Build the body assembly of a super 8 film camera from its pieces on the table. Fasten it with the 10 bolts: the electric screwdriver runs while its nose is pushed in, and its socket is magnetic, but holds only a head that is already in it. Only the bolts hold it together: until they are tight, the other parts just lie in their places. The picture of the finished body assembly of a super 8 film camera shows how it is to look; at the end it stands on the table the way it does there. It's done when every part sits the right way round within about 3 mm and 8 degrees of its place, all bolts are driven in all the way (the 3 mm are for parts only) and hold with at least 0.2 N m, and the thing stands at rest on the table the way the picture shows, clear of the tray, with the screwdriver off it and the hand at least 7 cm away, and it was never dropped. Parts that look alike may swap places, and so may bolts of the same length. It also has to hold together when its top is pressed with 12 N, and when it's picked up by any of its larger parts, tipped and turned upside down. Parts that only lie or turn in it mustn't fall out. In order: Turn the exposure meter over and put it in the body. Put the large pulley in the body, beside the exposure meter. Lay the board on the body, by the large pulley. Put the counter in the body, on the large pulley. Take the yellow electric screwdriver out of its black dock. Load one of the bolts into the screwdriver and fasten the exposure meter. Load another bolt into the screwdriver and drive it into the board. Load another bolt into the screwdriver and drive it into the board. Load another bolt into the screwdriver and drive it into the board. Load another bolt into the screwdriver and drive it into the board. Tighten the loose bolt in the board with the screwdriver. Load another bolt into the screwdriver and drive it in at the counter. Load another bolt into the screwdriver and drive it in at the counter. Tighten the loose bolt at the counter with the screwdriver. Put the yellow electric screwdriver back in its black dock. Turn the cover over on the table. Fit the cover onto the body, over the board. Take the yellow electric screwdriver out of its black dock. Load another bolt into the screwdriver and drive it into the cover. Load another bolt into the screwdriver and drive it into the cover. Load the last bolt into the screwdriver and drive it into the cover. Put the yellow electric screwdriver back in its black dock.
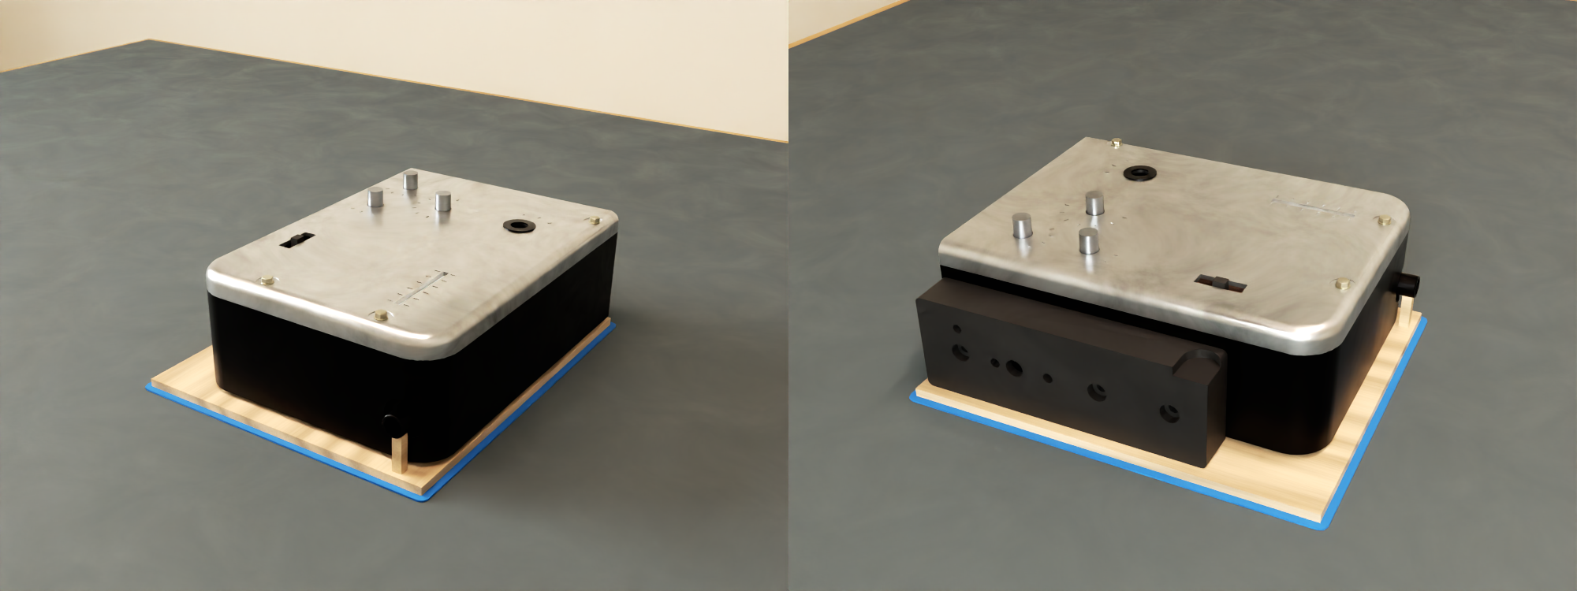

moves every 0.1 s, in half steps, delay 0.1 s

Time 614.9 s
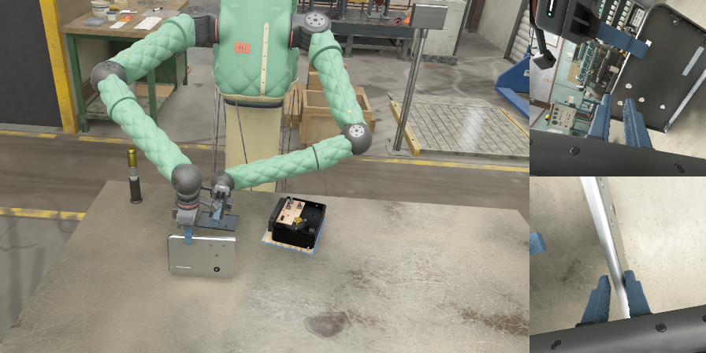C531 R454727528500600500495500400020e378633624 L473721544497513401478597514017e592679626

L534486504534484562500
L534482502533480560500
L534484502533476560500e520526526
L532486501533474556500
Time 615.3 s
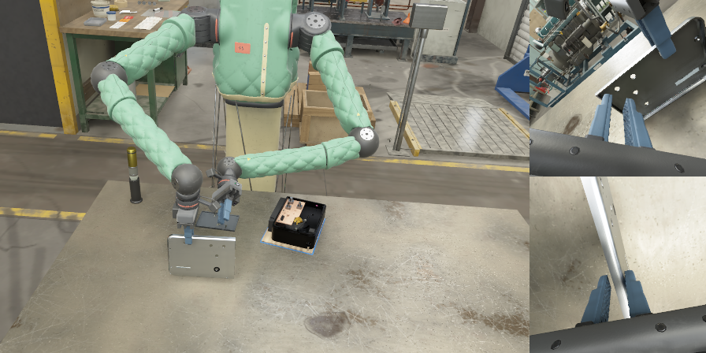C531 R454727528500600500495500400020e377633624 L480719545497537407436571530017e600685633

L532486501534470554500
L534488506532466554500e504530523
L536486506532464552500
L533486508533462548500
